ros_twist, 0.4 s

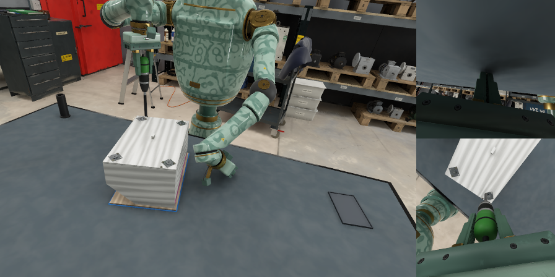R 464 -6 349, -1 0 -100, 97 -23 -1, 35. L 361 338 16, -68 21 -70, -29 -96 0, 2. Base. Camera 1044 589 574, -76 -41 -51, -52 85 10

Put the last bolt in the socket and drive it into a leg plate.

right_twist: {linear: {x: 0.000, y: 0.000, z: 0.066}, angular: {x: 0.00, y: 0.00, z: 0.00}}
right_gripper: {position: 0.025}
left_twist: {linear: {x: 0.000, y: 0.000, z: 0.000}, angular: {x: 0.00, y: 0.00, z: 0.00}}
left_gripper: {position: 0.000}
cmd_vel: {linear: {x: 0.000, y: 0.000}, angular: {z: 0.000}}
